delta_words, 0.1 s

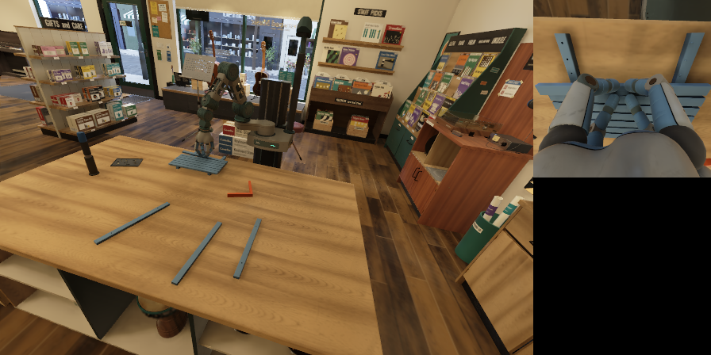R -340 649 1318, -6 100 1, 54 4 -84, 21, tips 0 -19 157, 19 0 158, 0 21 158, -20 0 158. Base. Camera 695, 5 51 86, 99 -10 0

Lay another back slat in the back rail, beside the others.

R right 1 tipaway 0 close 15t500502499i497500498m500496498r505500498 B500500500
